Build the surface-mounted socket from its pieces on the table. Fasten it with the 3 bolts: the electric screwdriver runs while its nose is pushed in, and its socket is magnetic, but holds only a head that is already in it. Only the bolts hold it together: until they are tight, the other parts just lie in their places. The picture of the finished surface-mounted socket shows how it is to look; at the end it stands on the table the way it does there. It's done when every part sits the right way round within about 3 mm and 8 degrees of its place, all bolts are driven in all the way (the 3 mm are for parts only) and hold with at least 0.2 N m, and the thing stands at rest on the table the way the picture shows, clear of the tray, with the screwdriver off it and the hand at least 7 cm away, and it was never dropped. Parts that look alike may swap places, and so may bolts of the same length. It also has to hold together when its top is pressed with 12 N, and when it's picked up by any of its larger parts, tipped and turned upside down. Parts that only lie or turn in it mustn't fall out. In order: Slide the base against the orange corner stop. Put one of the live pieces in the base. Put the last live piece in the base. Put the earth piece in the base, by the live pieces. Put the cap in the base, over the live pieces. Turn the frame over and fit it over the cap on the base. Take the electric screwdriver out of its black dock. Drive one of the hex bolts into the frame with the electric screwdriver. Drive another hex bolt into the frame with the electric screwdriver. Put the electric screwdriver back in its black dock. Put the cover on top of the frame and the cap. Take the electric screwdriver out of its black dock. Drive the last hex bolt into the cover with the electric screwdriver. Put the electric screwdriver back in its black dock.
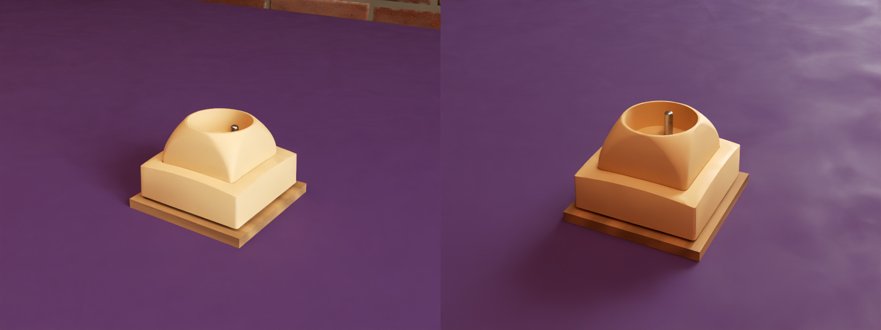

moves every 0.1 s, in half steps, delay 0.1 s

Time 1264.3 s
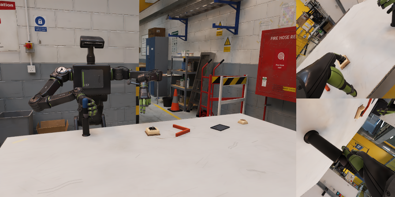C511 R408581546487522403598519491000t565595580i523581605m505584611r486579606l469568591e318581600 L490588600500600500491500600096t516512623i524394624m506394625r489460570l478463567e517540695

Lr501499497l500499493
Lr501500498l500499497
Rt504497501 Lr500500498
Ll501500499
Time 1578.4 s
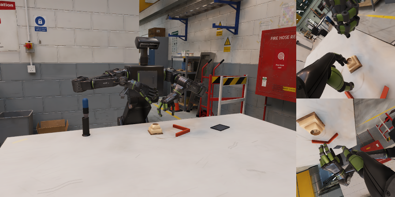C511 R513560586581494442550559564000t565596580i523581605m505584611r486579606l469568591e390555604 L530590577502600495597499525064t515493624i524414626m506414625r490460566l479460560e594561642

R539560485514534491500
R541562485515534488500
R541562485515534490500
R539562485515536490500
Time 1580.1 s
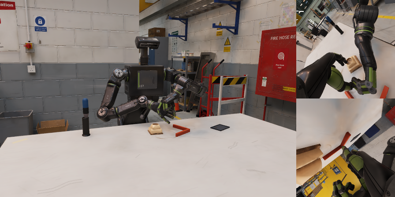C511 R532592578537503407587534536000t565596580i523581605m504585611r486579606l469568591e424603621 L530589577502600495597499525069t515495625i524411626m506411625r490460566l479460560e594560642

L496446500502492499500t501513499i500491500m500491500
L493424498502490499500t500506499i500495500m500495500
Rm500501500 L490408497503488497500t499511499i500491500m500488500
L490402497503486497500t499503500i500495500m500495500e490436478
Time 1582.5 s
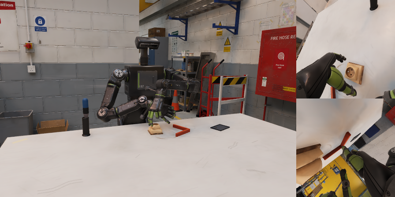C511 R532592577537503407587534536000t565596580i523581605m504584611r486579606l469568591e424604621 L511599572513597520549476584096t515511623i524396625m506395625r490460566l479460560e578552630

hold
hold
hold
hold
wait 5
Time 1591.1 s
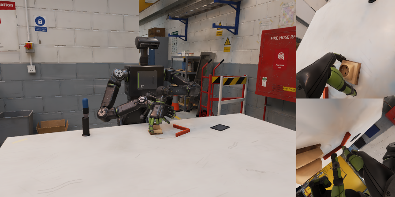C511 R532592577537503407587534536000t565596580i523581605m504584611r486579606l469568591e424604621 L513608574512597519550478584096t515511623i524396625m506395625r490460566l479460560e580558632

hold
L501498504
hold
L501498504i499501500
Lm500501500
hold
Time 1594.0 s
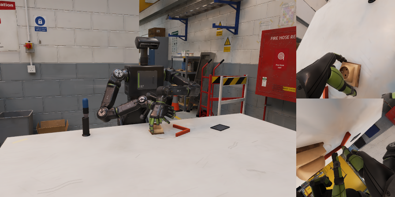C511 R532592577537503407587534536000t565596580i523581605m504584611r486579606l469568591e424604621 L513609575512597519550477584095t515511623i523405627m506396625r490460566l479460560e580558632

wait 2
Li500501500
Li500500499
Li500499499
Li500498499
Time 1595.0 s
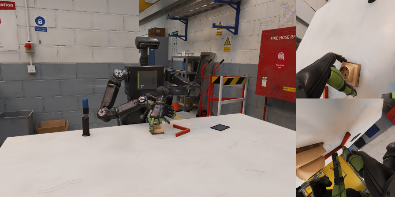C511 R532592577537503407587534536000t565596580i523581605m504584611r486579606l469568591e424604621 L513609575512597519550477584096t515511623i523402626m506396625r490460566l479460560e580558632

Li500496499
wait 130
L501496502
L500490500
L500482500
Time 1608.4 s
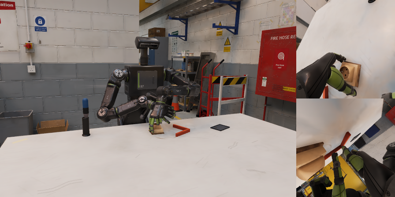C511 R532592577537503407587534536000t565596580i523581605m504584611r486579606l469568591e424604621 L513608575512597519550477584096t515511623i523396625m506396625r490460566l479460560e580558632

L498468501
L499454503
L501442504
L503432503
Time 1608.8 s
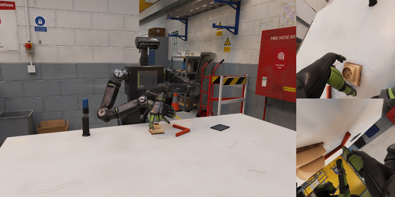C511 R532592577537503407587534536000t565596580i523581605m504584611r486579606l469568591e424604621 L513601574512597519550478584096t515511623i523396625m506396625r490460566l479460560e580554631

L501420502
Re503506509 L499428503
Re514524533 L499458503
Re525536557
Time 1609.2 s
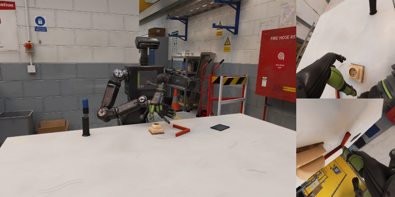C511 R532592577537503407587534536000t565596580i523581605m504584611r486579606l469568591e425606624 L513586574512597519550478584096t515511623i523396625m506396625r490460566l479460560e580547630

Re533540567
Re538536569
Re543532569
Re547526570
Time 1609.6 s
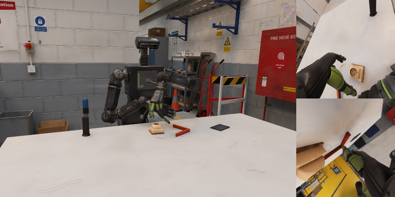C511 R532592577538503407587534536000t565596580i523581605m504584611r486579606l469568591e433614638 L513586575512597519550477584096t515511623i523396625m506396625r490460566l479460560e580547630

Re552522570
Re556518571
Re561512571
R499496503499498498500e549504558 L501488502
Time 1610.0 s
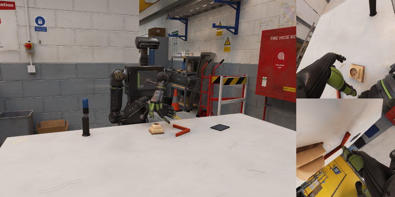C511 R532592577538503407587534536000t565596580i523581605m504584611r486579606l469568591e445617653 L513586575512597519550477584096t515511623i523396625m506396625r490460566l479460560e580547630

R491494505501494497500 L510456505500498500500
R482490509502488495500e457500477 L525436510498496501500e522462507
R469486514502480493500e411494445 L549444516496490501500
R460482519503472490500 L570466521494484502500
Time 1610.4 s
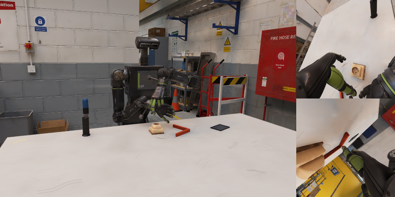C511 R530591579544503410585531543000t565596580i523581605m504584611r486579606l469568591e438617651 L517577576511598518548479585096t515511623i523396625m506396625r490460566l479460560e585542632

R455478521504466488500 L588486525494480502500
R452478520504464488500e384460445 L598496528494480500500
R452478520502464489500 L600500529494480500500
R452478520502464489500 L600500527493478503500
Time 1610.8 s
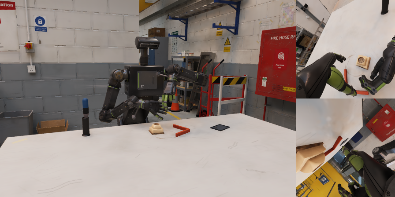C511 R521587584565501424574523563000t565596580i523581605m504584611r486579606l469568591e413609640 L536574581508599515535484592096t515511623i523396625m506396625r490460566l479460560e601543644

R452480520504464488500e419448472 L600500527493478503500
R453480517504464488500 L600498529494478500500
R454480519504464488500 L598498528494480500500
R454480519504464488500 L597500526494480500500
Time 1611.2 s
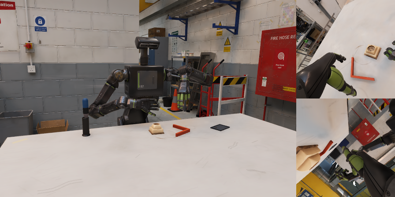C511 R511582588583497444556515581000t565596580i523581605m504584611r486579606l469568591e400600636 L558574586504599510519489598096t515511623i523396625m506396625r490460566l479460560e613545660

R456480520503464486500 L596504528492478501500e540500579
R458480520503466486500e503502503 L592510530493480503500
R459482517505470490500e513504506 L589522527494480502500
R463484514506476493500e513504506 L584532524494482500500
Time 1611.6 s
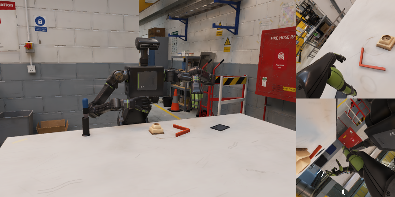C511 R502578593594490466535508594000t565596580i523581605m504584611r486579606l469568591e399600637 L578576592501600505504495600096t515511623i523396625m506396625r490460566l479460560e621545678

R471492502511490500500 L575548523494484500500
R479494491514504508500 L565544519494486500500
R487498483516516515500 L545534513496490501500
R490500478518524519500 L529520509498494501500
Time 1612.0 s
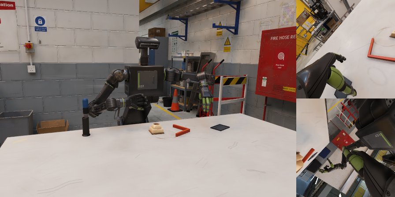C511 R496576593595495469531500595000t565596580i523581605m504584611r486579606l469568591e397599637 L593586596501600501493499600096t515511623i523396625m506396625r490460566l479460560e623548690

R492500478518526521500 L512508504500496500500
R494500477518526521500 L503502501
R495498476518526519500
R495498476518526519500
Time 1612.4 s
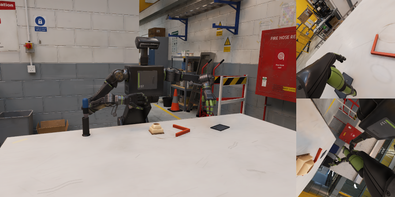C511 R495577587587515453549494587000t565596580i523581605m504584611r486579606l469568591e390592635 L596588597500600500491500600096t515511623i523396625m506396625r490460566l479460560e623548691

R495500476518526519500
R495500474518526519500
R495500476520526520500
R497500475520526520500
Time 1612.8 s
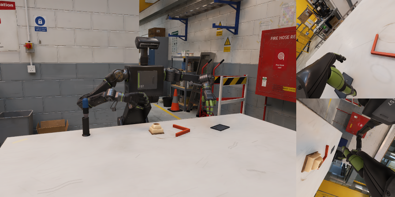C511 R493578581572534440566492575000t565596580i523581605m504584611r486579606l469568591e385582629 L596588597500600501491499600096t515511623i523396625m506396625r490460566l479460560e623548691

R497500475518526519500
R497498475518526519500
R497498475520524520500
R497498474520526520500
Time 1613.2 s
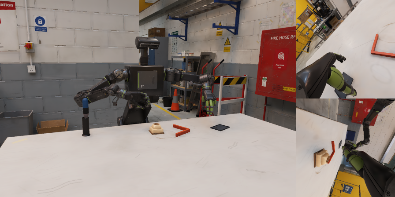C511 R492579575553553434580494559000t565596580i523581605m504584611r486579606l469568591e385576621 L596588597500600501491499600096t515511623i523396625m506396625r490460566l479460560e623548691

R497498474518526521500
R497498475518526519500
R497498475520526518500
R499500475520526520500
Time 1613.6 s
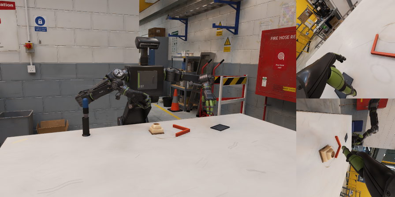C511 R491580569531569434591499542000t565596580i523581605m504584611r486579606l469568591e392575612 L596588597500600501491499600096t515511623i523396625m506396625r490460566l479460560e623548691

R499500475518526521500
R498500473518526519500
R497500474518526519500
R497500474518524521500
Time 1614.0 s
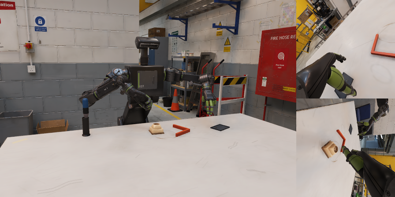C511 R490581563508581441597509524000t565596580i523581605m504584611r486579606l469568591e403573603 L596588597500600501491499600096t515511623i523396625m506396625r490460566l479460560e623548691

R497500474518524521500
R496500472518526519500
R496502472518526519500e541474468
R495502474517526517500
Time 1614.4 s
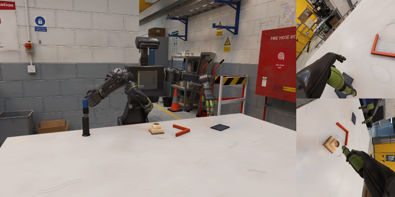C511 R488582557484587454597522508000t565596580i523581605m504584611r486579606l469568591e412569595 L596588597500600501491499600096t515511623i523396625m506396625r490460566l479460560e623548691

R492502478515528512500
R487504481513528501500
R481504488510530492500
R476504494507532489500
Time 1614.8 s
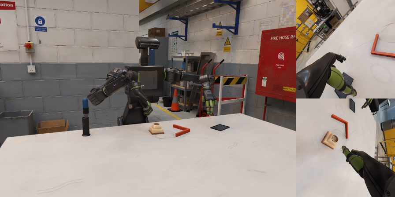C511 R486584553471591469596527491000t565596580i523581605m504584611r486579606l469568591e415568593 L596588597500600501491499600096t515511623i523396625m506396625r490460566l479460560e623548691

R475502495505534485500
R477502496506534483500
R477502496505532483500
R475504496505532485500
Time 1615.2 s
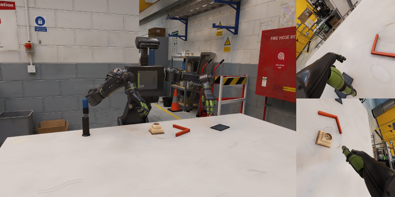C511 R481585552475595481593518468000t565596580i523581605m504584611r486579606l469568591e410570596 L596588597500600501491499600096t515511623i523396625m506396625r490460566l479460560e623548691

R475502496505534483500
R475502496506534483500
R476502498507532485500
R475504496505532485500
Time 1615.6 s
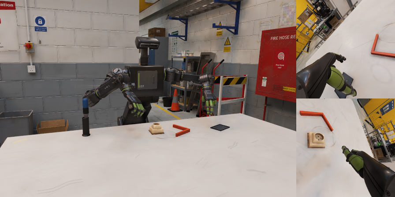C511 R476586551483598490584509446000t565596580i523581605m504584611r486579606l469568591e405572600 L596588597500600501491499600096t515511623i523396625m506396625r490460566l479460560e623548691

R477504496505534483500
R478502498505532483500
R478502498505530485500
R480502499506528487500
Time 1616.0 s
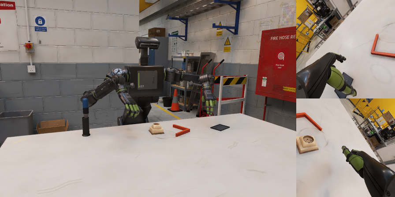C511 R472587550494600497569502427000t565596580i523581605m504584611r486579606l469568591e400574604 L596588597500600501491499600096t515511623i523396625m506396625r490460566l479460560e623548691

R485502499505522490500
R491500499502512495500
R496500501501506497500
hold
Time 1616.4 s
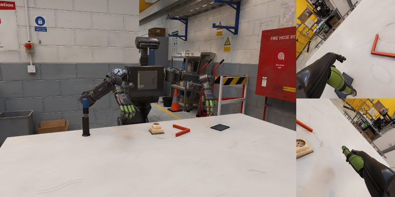C511 R469588550500600500558501419000t565596580i523581605m504584611r486579606l469568591e399575606 L596588597500600501491499600096t515511623i523396625m506396625r490460566l479460560e623548691

hold
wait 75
Rt500499501i501508505m500503502
Rt502497503i504531508m500522508r499511506l499504502
Rt503494505i508552498m501550503r496535508l495519508
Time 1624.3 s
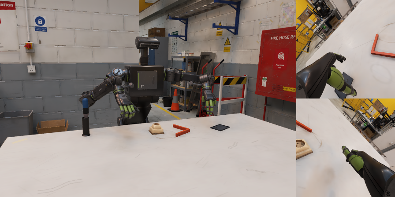C511 R469588550500600501558500418000t565595580i524586609m504586613r486579606l469568591e399575606 L596588597500600501491499600096t515511623i523396625m506396625r490460566l479460560e623548691

Rt504494505i509552484m501560489r493556497l489539504
Rt503495504i507533480m501548478r492552484l485545492
Rr495531482l487534483
Rt500499501i501505495
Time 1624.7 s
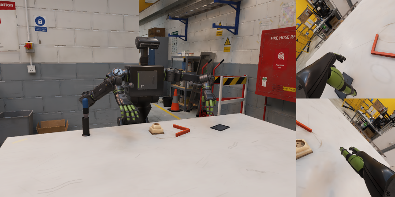C511 R470588550500600501558500418044t569589586i533643596m505653603r479639602l455614593e399575606 L596588597500600501491499600096t515511623i523396625m506396625r490460566l479460560e623548691

Rm500502497r499506494l497506493
hold
Rl500501499
hold
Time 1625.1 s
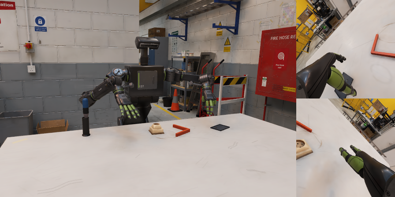C511 R469588550500600501558500418048t569588586i534646593m505657597r477648593l450624582e399575606 L596588597500600501491499600096t515511623i523396625m506396625r490460566l479460560e623548691

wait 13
R501498502i500495507m500492509r501494507l501496506
R512494508498498501500i499489512m500486515r501488513l503491511
R526492518498496501500m500486515r501488512
R545488530500494500500i499491509m500493507r501495505l502492507
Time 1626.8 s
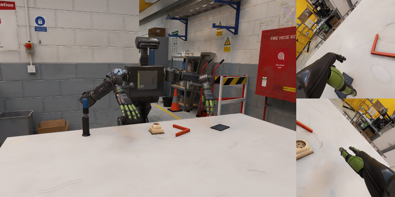C511 R472587552500600500559500419038t569588586i533637603m505645611r478638605l453617591e400575605 L596588597500600501491499600096t515511623i523396625m506396625r490460566l479460560e623548691

R564484540500492500500i499495504m500496503r501495504l500499500
R575482547498492501500l500498501
R578482550496490501500i500501499r500499501
R568484545491488505500i500499500r500499501
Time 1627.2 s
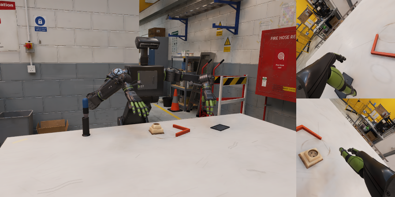C511 R487584561499600499564499423033t569588586i532632607m505641614r479633608l453613593e411577600 L596588597500600501491499600096t515511623i523396625m506396625r490460566l479460560e623548691

R552488536486486507500i500499501l500499501
R535490530480486510500i500499501
R524492523475484513500
R520492518471484515500
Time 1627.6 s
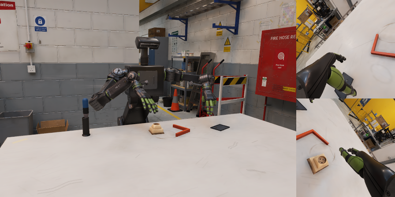C511 R496582567492598484572494431033t569588586i532632608m505641614r479633609l453612594e418576596 L596588597500600501491499600096t515511623i523396625m506396625r490460566l479460560e623548691

R519494516471484515500
R520496518471482515500
R520496520471482513500
R520496518471484513500
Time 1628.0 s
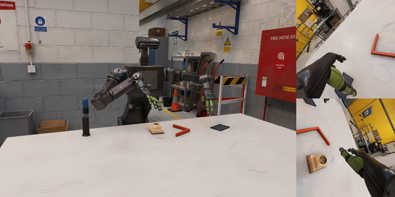C511 R501581570485591461581489443033t569588586i532632608m505641614r479633609l453612594e421575595 L596588597500600501491499600096t515511623i523396625m506396625r490460566l479460560e623548691

R519496516471484515500
R517496517471484515500
R518496519471484515500
R518496519471484515500
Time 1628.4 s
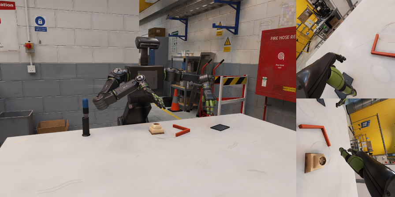C511 R505580572481578440589487455033t569588586i532632608m505641614r479633609l453612594e425575594 L596588597500600501491499600096t515511623i523396625m506396625r490460566l479460560e623548691

R518498519471484515500
R517500517471484515500
R516498515471482515500
R516498515471482515500
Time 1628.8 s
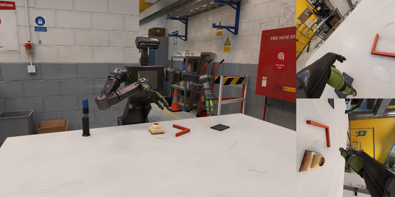C511 R509579575482561423595489470033t569588586i532632608m505641614r479633609l453612594e428574593 L596588597500600501491499600096t515511623i523396625m506396625r490460566l479460560e623548691

R517498517471484513500
R517498517471484513500
R516498515471484515500
R516498513473484514500
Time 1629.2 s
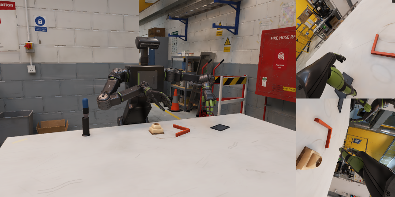C511 R513578578487541410598495483033t569588586i532632608m505641614r479633609l453612594e430574592 L596588597500600501491499600096t515511623i523396625m506396625r490460566l479460560e623548691

R512498510477486513500e504488494
R508498510482490509500
R505498507487494505500
R501498504494496502500
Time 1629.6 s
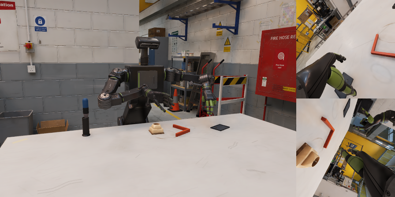C511 R516578580492527404600500492033t569588586i532632608m505641614r479633609l453612594e431573591 L596588597500600501491499600096t515511623i523396625m506396625r490460566l479460560e623548691

hold
R498498501500500500500
R498498501
hold
B499497500
B496491500
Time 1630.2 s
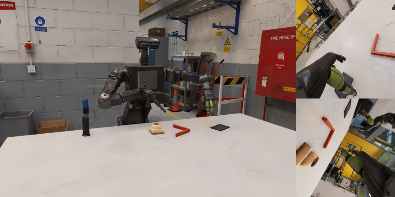C511 R516578580492526404600500492033t569588586i532632608m505641614r479633609l453612594e431573591 L596588597500600501491499600096t515511623i523396625m506396625r490460566l479460560e623548691

B492482500
B488473500
B484465499
B481458499
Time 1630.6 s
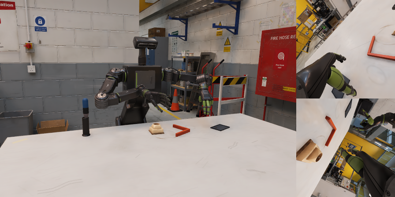C511 R507578580492526404600501492033t569588586i532632608m505641614r479633609l453612594e418573592 L587588597500600501491499600096t515511623i523396625m506396625r490460566l479460560e611548692

B478451499
B476446500
B475442499
B473439499
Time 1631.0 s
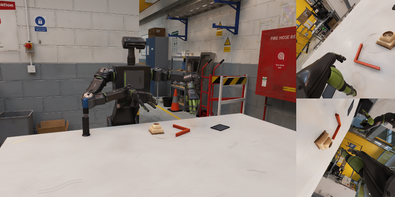C511 R483578582492526404600500492033t569588586i532632608m505641614r479633609l453612594e393573594 L562588599500600501491499600096t515511623i523396625m506396625r490460566l479460560e586548693

B472437499
B472437499
B472437499
B472439499
